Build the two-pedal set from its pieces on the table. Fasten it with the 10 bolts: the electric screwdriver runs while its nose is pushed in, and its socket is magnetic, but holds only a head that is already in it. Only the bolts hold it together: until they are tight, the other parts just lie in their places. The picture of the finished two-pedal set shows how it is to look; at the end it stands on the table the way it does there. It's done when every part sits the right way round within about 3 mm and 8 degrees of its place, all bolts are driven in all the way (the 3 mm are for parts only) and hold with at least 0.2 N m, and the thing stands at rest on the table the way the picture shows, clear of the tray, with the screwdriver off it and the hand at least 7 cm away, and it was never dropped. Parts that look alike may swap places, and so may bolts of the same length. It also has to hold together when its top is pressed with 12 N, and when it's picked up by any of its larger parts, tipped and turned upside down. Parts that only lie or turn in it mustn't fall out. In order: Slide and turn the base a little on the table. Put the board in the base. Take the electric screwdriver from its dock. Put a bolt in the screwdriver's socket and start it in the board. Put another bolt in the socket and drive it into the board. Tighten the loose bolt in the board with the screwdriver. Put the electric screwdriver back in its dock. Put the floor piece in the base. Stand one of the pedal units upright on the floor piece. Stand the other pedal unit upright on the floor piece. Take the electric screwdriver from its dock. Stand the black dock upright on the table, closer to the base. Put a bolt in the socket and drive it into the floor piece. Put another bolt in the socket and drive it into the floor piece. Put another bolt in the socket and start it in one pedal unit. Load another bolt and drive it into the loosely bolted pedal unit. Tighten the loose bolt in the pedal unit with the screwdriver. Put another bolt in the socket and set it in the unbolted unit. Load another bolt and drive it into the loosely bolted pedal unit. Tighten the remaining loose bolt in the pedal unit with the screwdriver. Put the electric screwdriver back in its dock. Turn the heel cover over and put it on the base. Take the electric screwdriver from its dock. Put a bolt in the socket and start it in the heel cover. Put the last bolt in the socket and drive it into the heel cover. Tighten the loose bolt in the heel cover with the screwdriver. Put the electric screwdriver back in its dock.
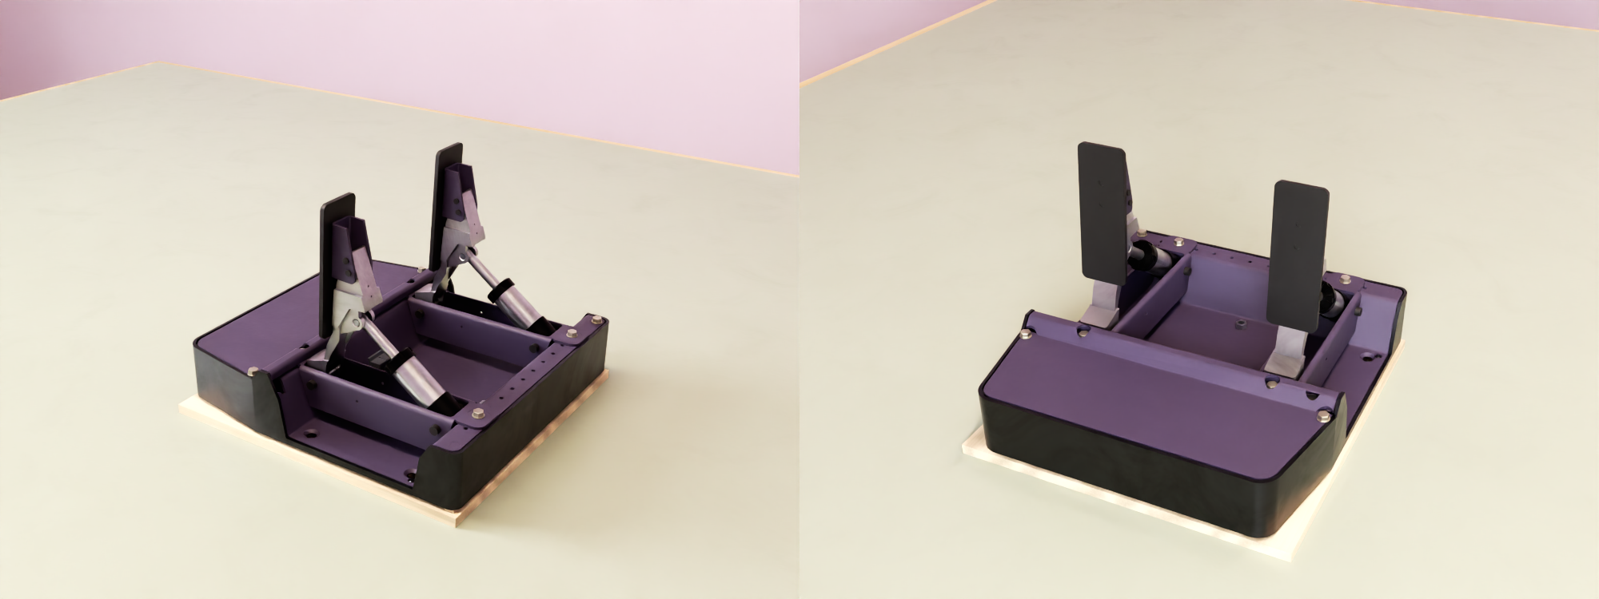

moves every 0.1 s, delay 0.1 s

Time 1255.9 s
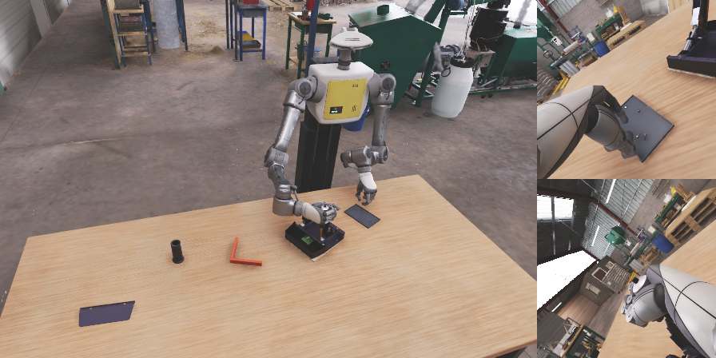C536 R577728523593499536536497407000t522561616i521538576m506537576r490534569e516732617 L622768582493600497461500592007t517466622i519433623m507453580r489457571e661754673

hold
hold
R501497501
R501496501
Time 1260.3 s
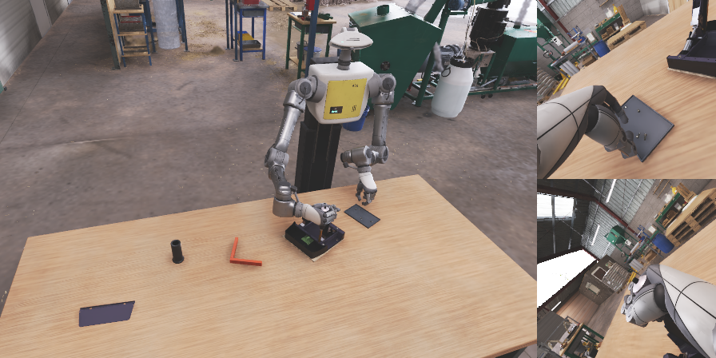C536 R578730523593500536536497407000t522561616i521538576m506537576r490534569e517733617 L622768582492600497461500592007t517466622i519433623m507453580r489457571e661754673

Rm501509488r500511490
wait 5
Ri501508485m500509488
hold
hold
hold
R500499501
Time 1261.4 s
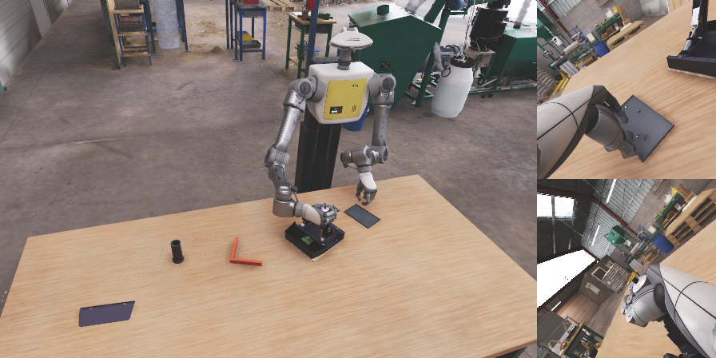C536 R578730523593500536536497407000t522561616i521538576m506537576r491534569e517733617 L622768582493600497461500592007t517466622i519433623m507453580r489457571e661754673

R500496501r499511489
R500496502501498499500m499509488
R499496503501495499500
R500495504500496500500
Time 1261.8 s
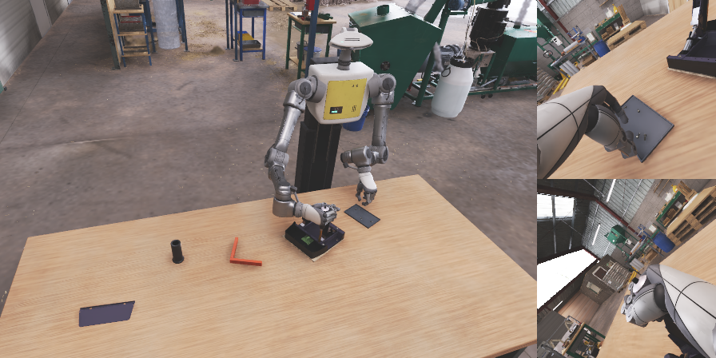C536 R577729523593499538538497408000t522561616i521538576m506537576r490534569e516732616 L622768582493600497461499592007t517466622i519433623m507453580r489457571e661754673

R501493503500499500500r499511490
R501490501500503501500
R501489499500505501500
R501487499
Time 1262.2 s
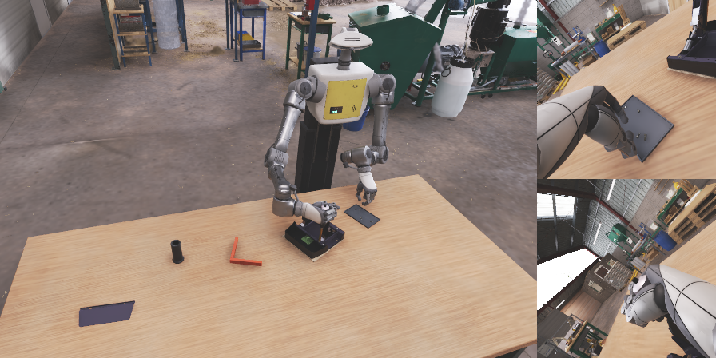C536 R577727523593499538538498407000t522561616i521538576m505537576r490534569e516731615 L622768582492600497461500592007t517466622i519433623m507453580r489457571e661754674

R501487500499502500500
R501490501m500509488
hold
hold
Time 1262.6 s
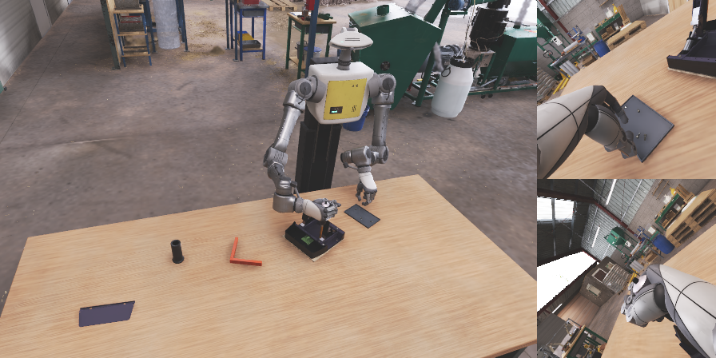C536 R578723523593499535535497407000t522561616i521538576m506537576r490534569e515732617 L622768582493600497461499592007t517466622i519433623m507453580r489457571e661754674

Rm501509488
hold
hold
hold
hold
hold
hold
hold
hold
Ri501508484
Rm500509488
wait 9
Rm499509488
hold
hold
hold
hold
hold
Rm500509488
hold
hold
hold
Rm501509488
hold
hold
hold
Ri500508485
hold
hold
hold
hold
Rm500509487
hold
hold
hold
hold
hold
hold
Ri501508485
hold
hold
hold
hold
hold
hold
hold
hold
Rm499509488
hold
hold
hold
Rm500509488
hold
hold
hold
hold
hold
Rm501509488
hold
hold
hold
hold
hold
hold
hold
Ri501508484m500509488
hold
hold
hold
hold
hold
hold
hold
hold
L500501501500499501500
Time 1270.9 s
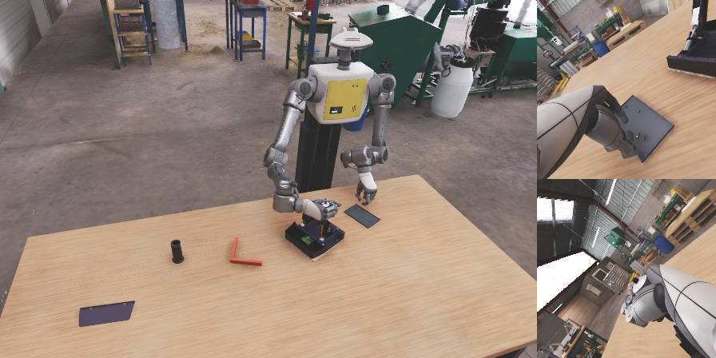C536 R577723523594498535535497406000t522561616i521538576m506537576r490534569e515732617 L622768582493600497461499592007t517466622i519433623m507453580r489457571e661754674

L499506501500498501500e500500499
L498512501500496500500
L498517501500495499500
L498518501500495500500
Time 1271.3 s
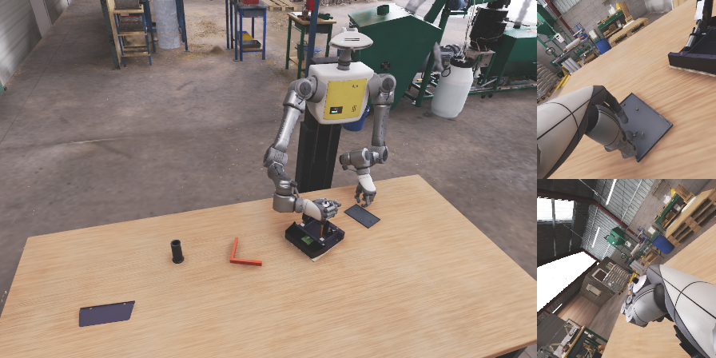C536 R578723523594498535535497406000t522561616i521538576m506537576r490534569e515732617 L621772582492600497457499590007t517466622i519433623m507453580r489457571e661754674

R500498502 L500513501500497500500
Rm499509488 L500507502
L501503502
hold
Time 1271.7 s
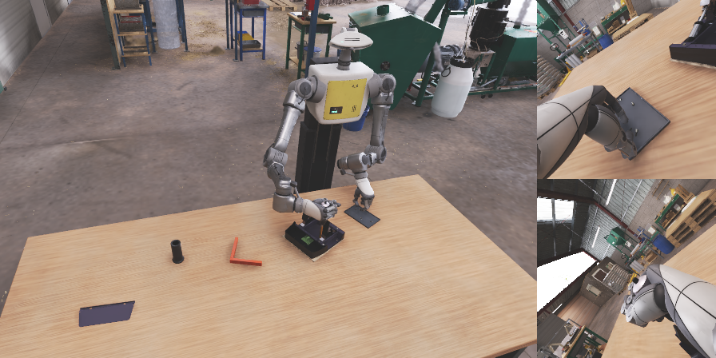C536 R577723523594498535535497406000t522561616i521538576m506537576r490534569e515732617 L621777582493600498454499589007t517466622i519433623m507453580r489457571e659755676

hold
hold
Rm500509488
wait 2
L500500501
L500502501
L500503501
Rm501509488 L500503501500499500500
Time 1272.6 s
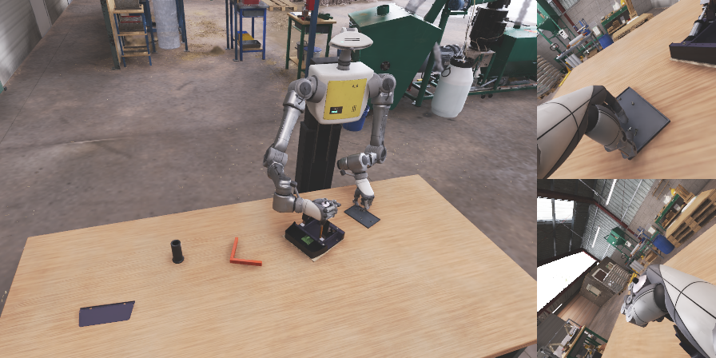C536 R577723523594498535535497406000t522561616i521538576m506537576r490534569e515732617 L621778582493600497454499589007t517466622i519433623m507453580r489457571e659755676

L500502501
L500501501500500500500
hold
hold
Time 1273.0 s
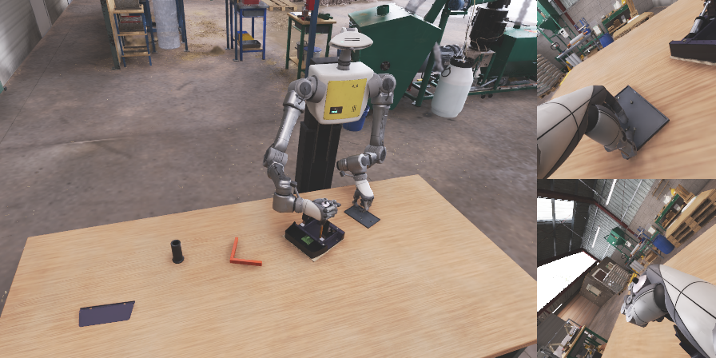C536 R577723523594498535535497406000t522561616i521538576m506537576r490534569e515732617 L621779582493600498453499588007t517466622i519433623m507453580r489457571e659755676

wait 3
Rm500509488
L501499502
L501500502
Ri500508485
L501500501t501498500i500502500
L501500501
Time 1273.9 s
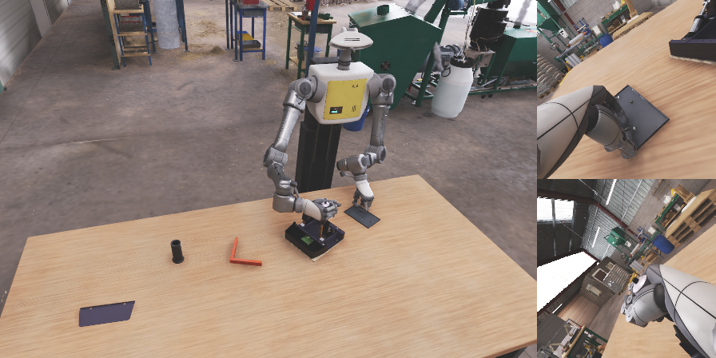C536 R577723523594498535535497406000t522561616i521538576m506537576r490534569e515732617 L621779582493600498453499588007t517466622i519433623m507453580r489457571e659755676

L501500501t500495498i500505498m500500498r500500498
L501500501t501492498i501508497m500500496r500500497
Lt500495499i500505499r500500497
Lt500495499i501504499m500500497r500500497
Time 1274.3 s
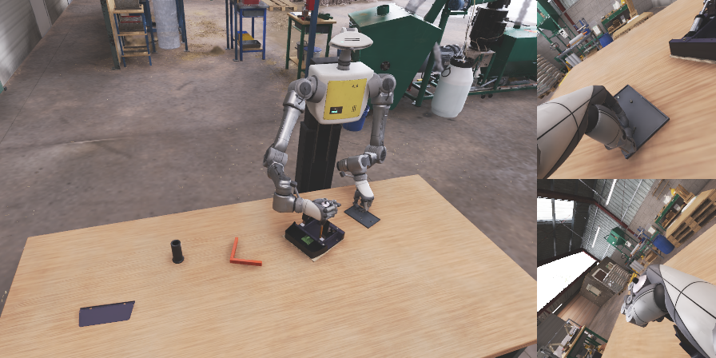C536 R577723523594498535535497406000t522561616i521538576m506537576r490534569e515732617 L621780582493600498453499588000t518459621i519439621m507453577r489457569e659755677

Ri501508485 Lt500496499i501504499m500500497r500500497
L500500501t499503502i499497502m500500503r500500502
Lm500500506r500500505
Lt500500501i500499501m500500504r500500503
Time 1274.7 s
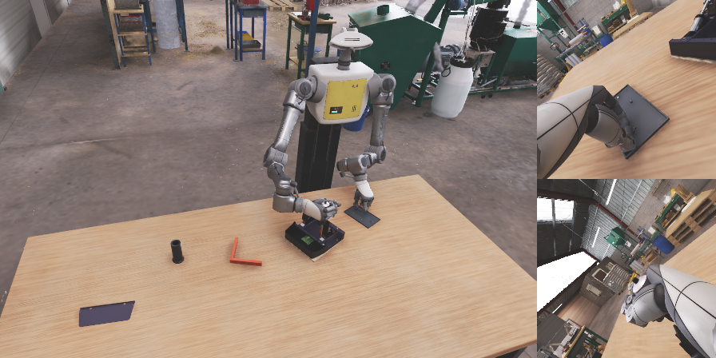C536 R577723523594498535535497406000t522561616i521538576m506537576r490534569e515732617 L621780582493600498453499588000t518458621i520441621m507453576r489457568e659755677

L501501502t500495498i500503499m500499498r500499498
Lt501493498i501505499m500500496r500500497
Rm499509488 Lt500495498i500504499r500500497
Lt500496499i500503500m500500497r500500497
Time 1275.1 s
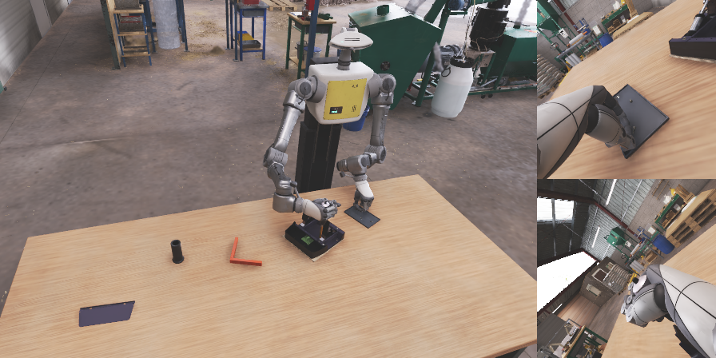C536 R577723523594498535535497406000t522561616i521538576m506537576r490534569e515732617 L621780582493600498453499588000t519456621i520443621m507453575r489456567e659756677

Lt500495498i500504499m500500497r500500497
L501500501t500495498m500500497r500500497
Lt500495498m500500497r500499497
Rm500509488 Lt500495498m500500497r500499497
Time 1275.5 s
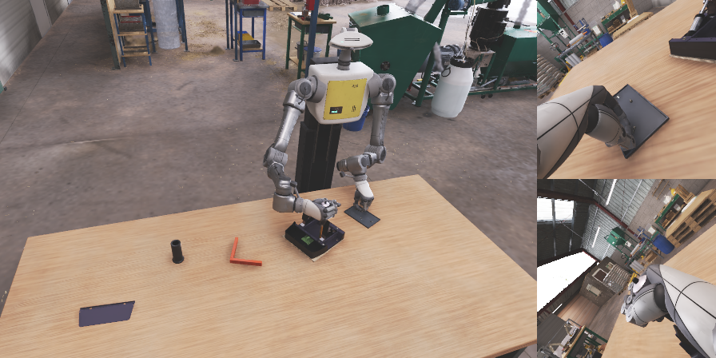C536 R577723523594498535535497406000t522561616i521538576m505537576r490534569e515732617 L621780582493600498453499588000t519456621i520444621m507453572r489456563e659756677

Lt500495498m500500497
Lt500495498m500499498r500499498
Lt500495498m500499498
Lt500495498m500499499r500498499
Rm501509488 Lt500495498
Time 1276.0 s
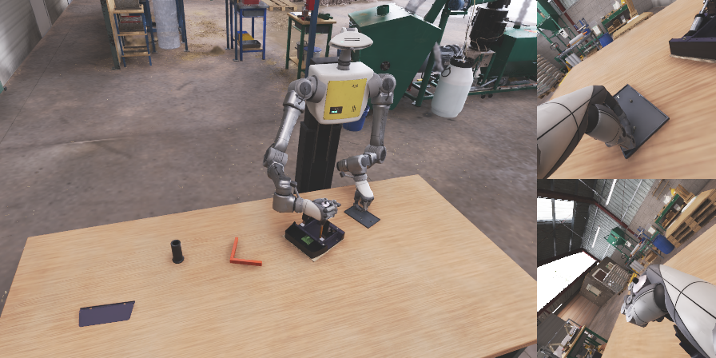C536 R577723523594498535535497406000t522561616i521538576m506537576r490534569e515732617 L621780582493600498453499588000t519456621i520444621m507452568r489454560e659756677

Lt500495498e467504513
Lt500495498
Lt500495499
Lt500495499
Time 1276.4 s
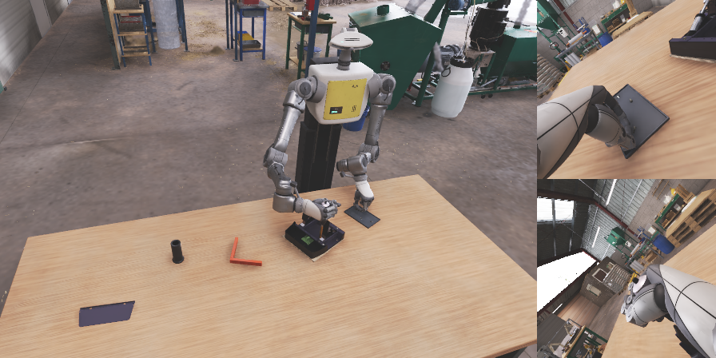C536 R577723523594498535535497407000t522561616i521538576m506537576r490534569e515732617 L621780582493600498453498588000t519456621i520444621m507452568r489453560e651757681

L501497501t500496499e503498496
L500494501t500496498i500503499e506498493
L500490501t500496498e508497491
L500489501i500503499e508497490
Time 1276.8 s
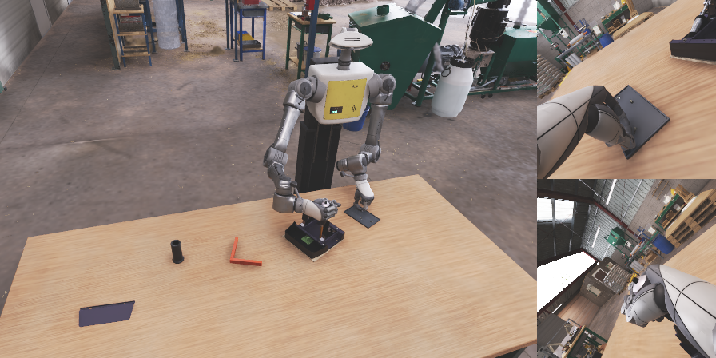C536 R577723523594498535535497407000t522561616i521538576m506537576r490534569e515732617 L621779582493600498453499588000t519456621i520443622m507452568r489453560e653756680

L500492501t500496499
L501496501t500496499
Rm500509488 Lt500496499
Lt500496499
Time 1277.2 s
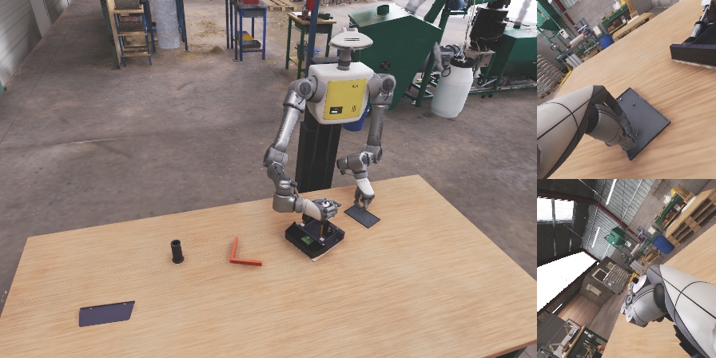C536 R577723523594498535535497406000t522561616i521538576m506537576r490534569e515732617 L621776582493600498453499588000t519455622i520443622m507452568r489453560e655756678

L500499501
hold
Lt500496498
L501500501t500496498
L501503501t500496498m500500501e506498496
L501505501t500496499r500501501e510498495
L501504501t500501499i500499500m500499503r500502504e511498494
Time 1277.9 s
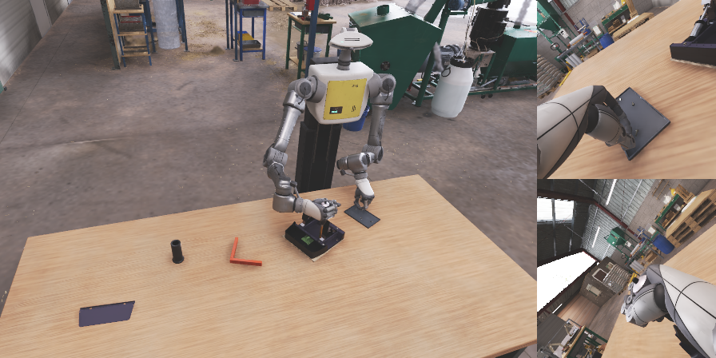C536 R577723523594498535535497406000t522561616i521538576m506537576r490534569e515732617 L621778582493600498453499588000t519455622i520443622m507452568r489453560e657756677

L501502502t499506500i499494501m500501504r500501507e510498494
L500499502t499509500i499492501m499501509r500500507e509497493
L500492501t499507501i499493501m499501505r500501506
Rm499509487 L502481501r500502504e503496490
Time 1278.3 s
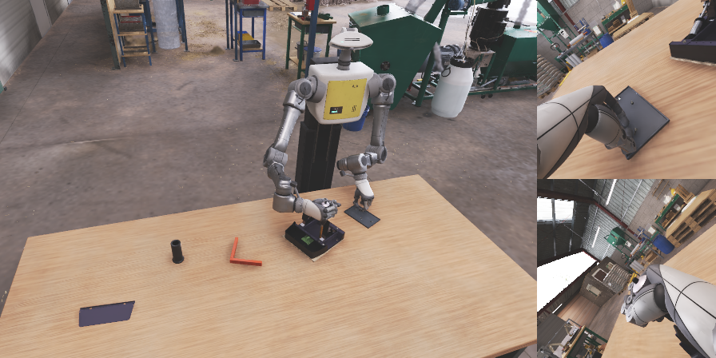C536 R577723523594498535535497406000t522561616i521538576m506537576r490534569e515732617 L621777582493600497453499588003t517463622i519435623m507453576r489455569e660755675

L502474501m500500502
L501475501
L500481501m500500502
L500490502m500500502
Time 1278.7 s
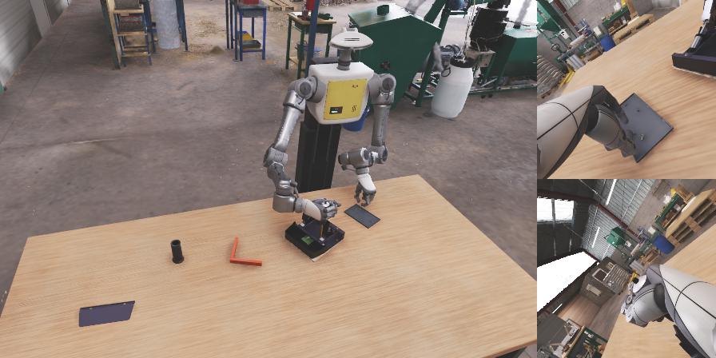C536 R577723523594498535535497406000t522561616i521538576m505537576r490534569e515732617 L621769582492600497453499588005t517464622i518434624m507453578r489457571e660754672

Ri501508484m500509488 Lm500500502
L501499501m500500502
hold
hold
hold
hold
Rm501509488
hold
hold
hold
hold
hold
hold
hold
hold
Rm500509488
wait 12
Rm499509488
hold
hold
hold
hold
hold
Rm500509488
hold
hold
hold
Rm501509488
hold
Ri500508485
hold
hold
hold
hold
Ri501508485
L500498501
Rm500509488 L500497501
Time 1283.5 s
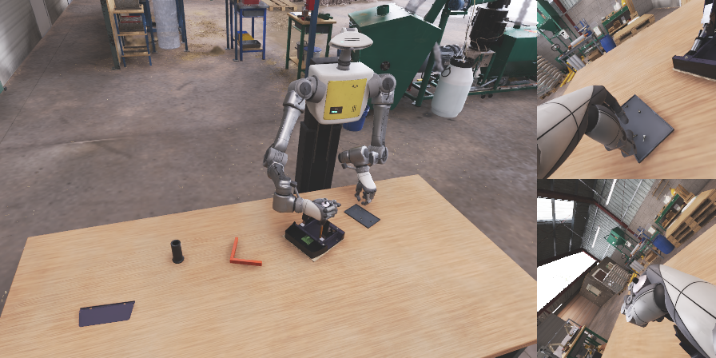C536 R577723523594498535535497406000t522561616i521538576m506537576r490534569e515732617 L621767582493600498453499588005t517464622i518434624m507453580r489457571e660753671

L501494502
L501491502
L502491502500501500500
L503493501500502500500
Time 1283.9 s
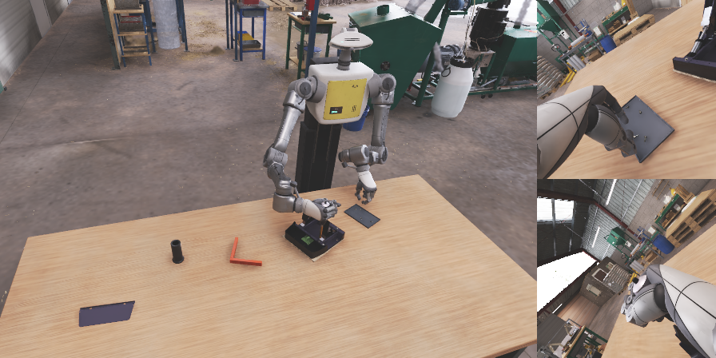C536 R577723523594498535535497406000t522561616i521538576m506537576r490534569e515732617 L621765582493600498453499588005t517464622i518434624m507453580r489457571e659753671

L504498501500503500500
L504503501500505500500
Rr500511489 L504506502500506500500
L503507502500505500500
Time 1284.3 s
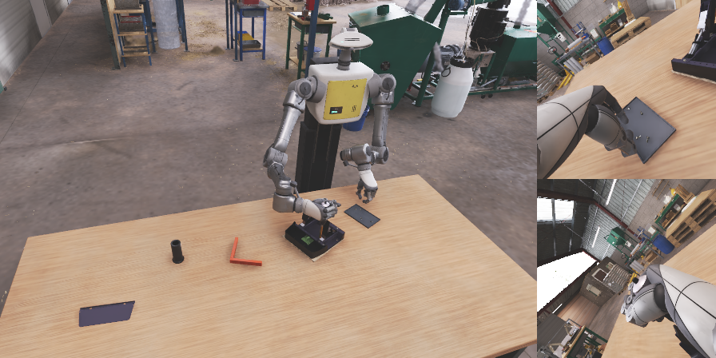C536 R577723523594498535535497406000t522561616i521538576m506537576r490534569e515732617 L622765582493600498457499591005t517464622i518434624m507453580r489457571e661753671

L502504501500503500500
L501501501
hold
hold
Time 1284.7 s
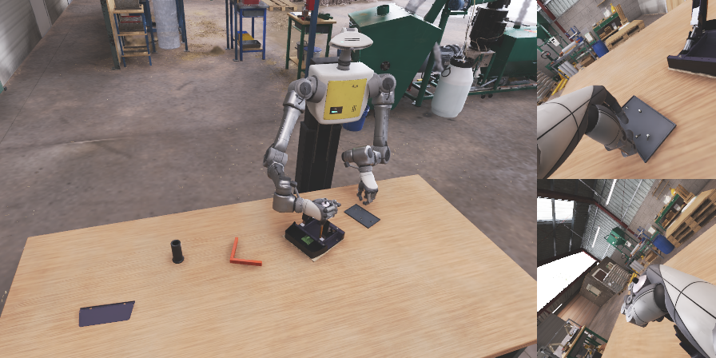C536 R577723523594498535535497406000t522561616i521538576m506537576r491534569e515732617 L623767582493600499462498593005t517464622i518434624m507453580r489457571e663753672

Rm499509488
Rr499511490
hold
hold
hold
hold
Rm500509487
hold
hold
hold
hold
Rm501509488
hold
hold
hold
hold
hold
hold
Rr499511489
Rm500509488
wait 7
Rr498511490
L501501501
L500506501500497500500
Rm500509488r499511490 L500512501499494500500e497501502
L499518501499492500500
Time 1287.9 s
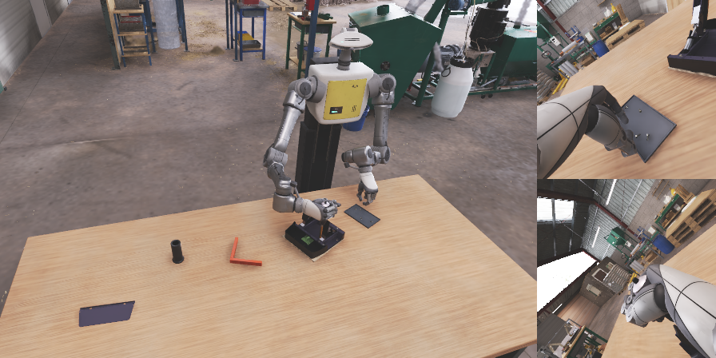C536 R577723523594498535535497406000t522561616i521538576m506537576r490534569e515732617 L623768582493600499461499592005t517464622i518434624m507453580r489457571e663754672

L499521501499492500500
L499517501500494501500
L500510501
hold
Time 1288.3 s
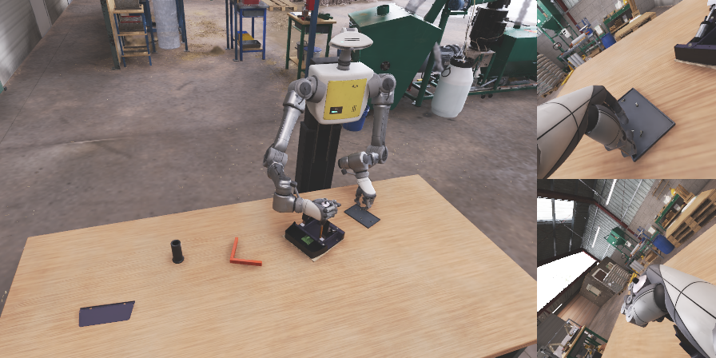C536 R577723523594498535535497406000t522561616i521538576m506537576r490534569e515732617 L622776582493600497451499587005t517464622i518434624m507453580r489457571e661755675

hold
Rr500511490
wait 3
Ri501508484
L500501501
L500503501
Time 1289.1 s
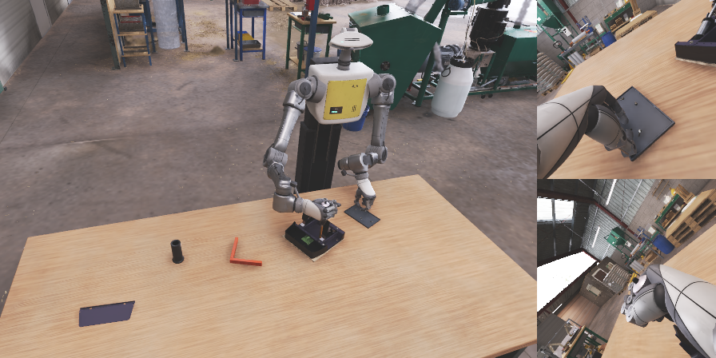C536 R577723523594498535535497406000t522561616i521538576m506537576r490534569e515732617 L622777582493600497451499587005t517464622i518434624m507453580r489457571e661755675

L500504501
L500503501500499499500
L500502501
L500500501499500500500
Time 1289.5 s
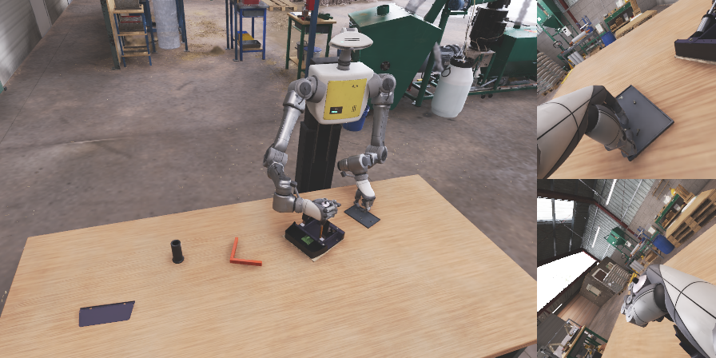C536 R577723523594498535535497406000t522561616i521538576m506537576r490534569e515732617 L622779582493600498450499587005t517464622i518434624m507453580r489457571e660755675

hold
L501499502
hold
hold
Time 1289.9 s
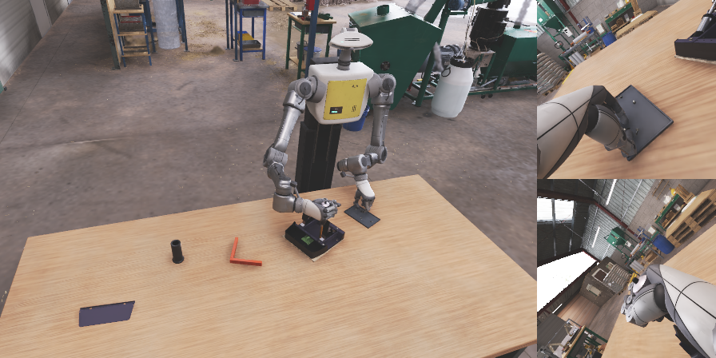C536 R577723523594498535535497406000t522561616i521538576m506537576r490534569e515732617 L622779582493600497450499587005t517464622i518434624m507453580r489457571e660755676

hold
Rr499511489 L501500501
hold
L501500501
L501500501
Lt500498500i500503500
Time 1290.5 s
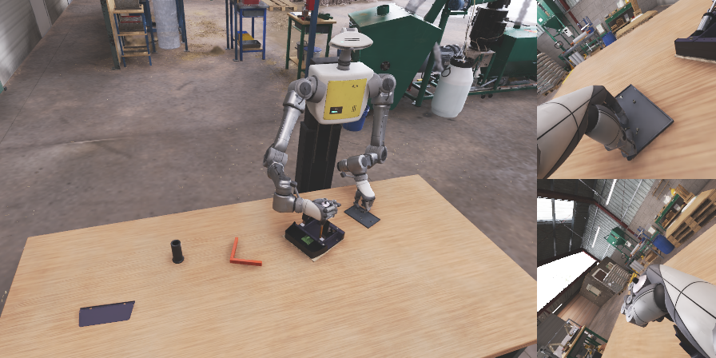C536 R577723523594498535535497406000t522561616i521538576m506537576r490534569e515732617 L622780582493600497450499587005t517464622i518434624m507453580r489457571e660755676

L501500502t500497499i500503499m500500499
Rr499511490 L501500502t501494498i501506497m500500497r500499497
L500500501t501492498i502507497m500500496r500500497
L500500501t500495499i501505499m500500496r500500497
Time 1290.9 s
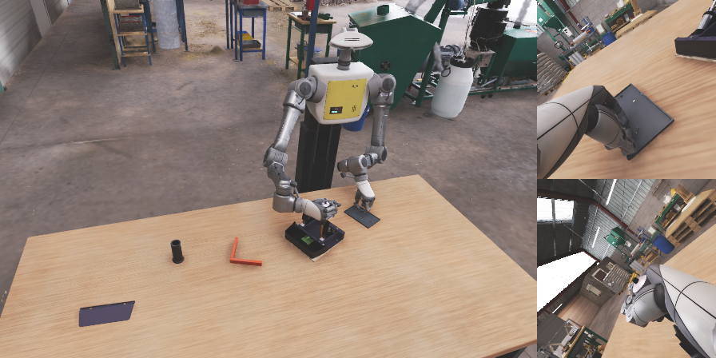C536 R577723523594498535535497406000t522561616i521538576m506537576r490534569e515732617 L622780582493600497450499587000t518460621i519438622m507453578r489456569e661755676

Lt500496499i500504499m500500497r500500497
L501500501t500496499i500504499m500500497r500500497
L501500501t499503502i499498503m500500506r500500504
Li499497502
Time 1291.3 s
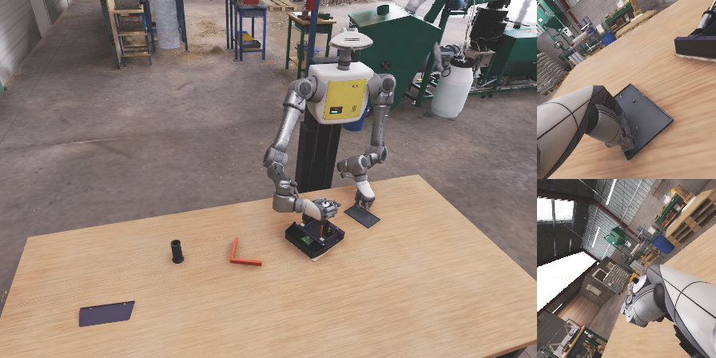C536 R577723523594498535535497406000t522561616i521538576m506537576r490534569e515732617 L622780582493600497450499587000t519456620i520442621m507453574r489456566e661755676

L501500501t499500500i500499500m500499504r500500503
L501501501t500495499i500503499m500499498r500499498
Ri500508485 Li501504499m500500496r500500497
Lt500495499i501505499r500500497
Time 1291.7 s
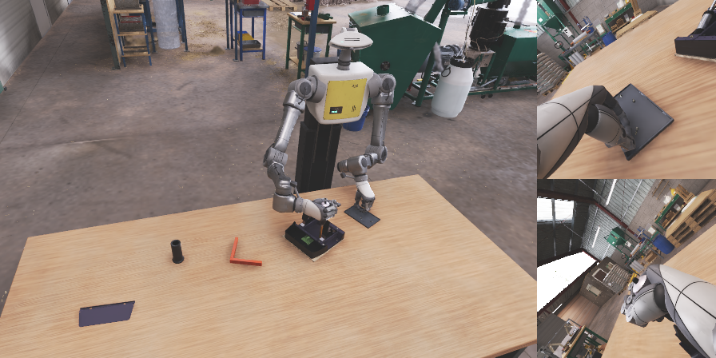C536 R577723523594498535535497406000t522561616i521538576m506537576r490534569e515732617 L622780582493600497450499587000t519456621i520442622m507453578r489456569e661755676

L500501502t500498499i500502500m500500497r500500497
Lt500497499m500500497r500500497
Lt500497499r500499498
Lt500497499m500499498
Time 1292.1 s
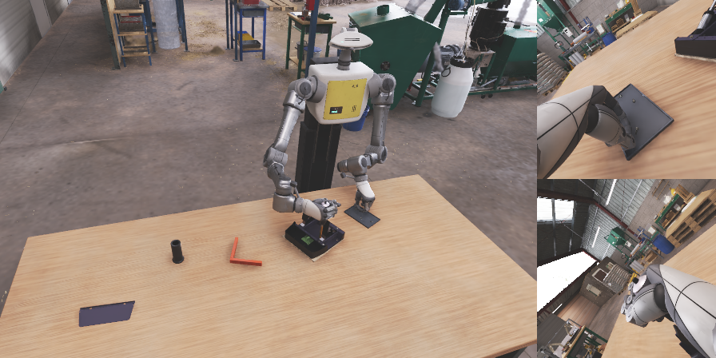C536 R577723523594498535535497406000t522561616i521538576m506537576r490534569e515732617 L622780582493600496450500587000t519455621i520443622m507453574r489456565e660755676

Lt500497499
Lt500497499
Lt500497499e461505516
Lt500497499
Ri501508485 Li500502499
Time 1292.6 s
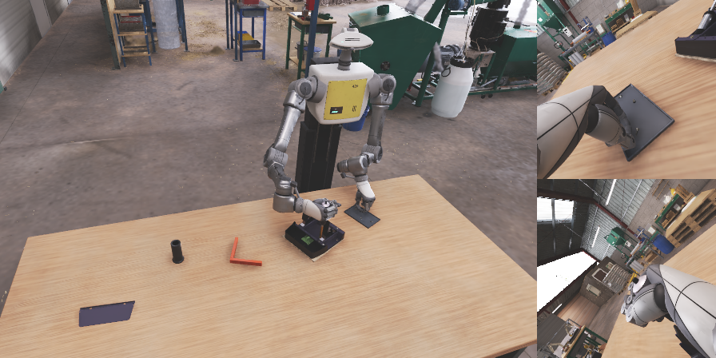C536 R577723523593498535535497407000t522561616i521538576m506537576r490534569e515732617 L622780582492600497450499587000t519455621i520443622m507452572r489455564e651757681

L501498501t500496499i500503499e503498496
L501495501t500496499m500500498r500499498e507498493
L501491501t500496499e509497491
L500489502i501504498m500500498
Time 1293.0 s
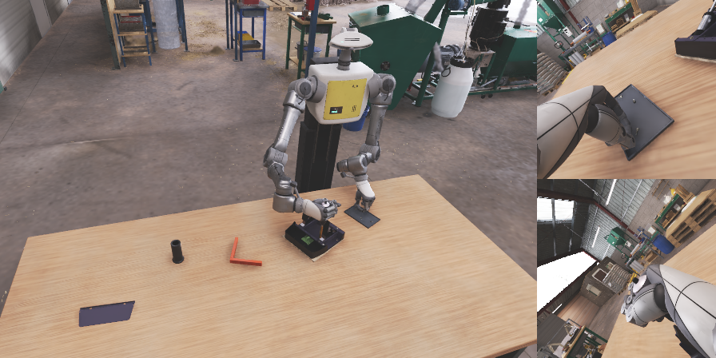C536 R578723523594498535535497407000t522561616i521538576m506537576r490534569e515732617 L622779582493600497450499587000t519455622i520443623m507452571r489454563e653756679

L500492502t500496498r500500499e504497494
Lt500496498m500500499
Lt500496498
Lt500496498r499499499
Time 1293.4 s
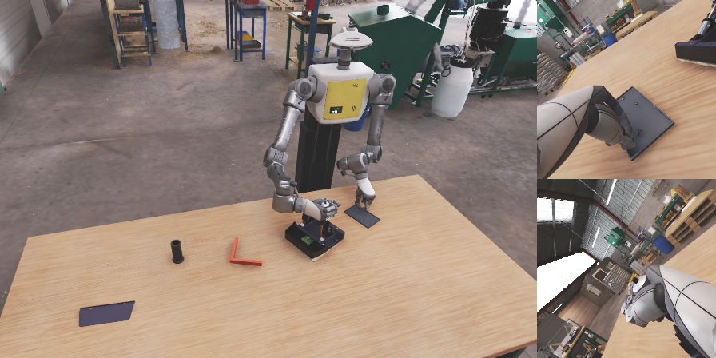C536 R577723523594498535535497406000t522561616i521538576m506537576r490534569e515732617 L622777582493600497450499587000t519455622i520443623m507452570r489454562e655756678

Lt500496498
Lt500496498m500499499
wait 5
L501498501
L500496501500501499500e504498494
R501497502 L500493500e509497490
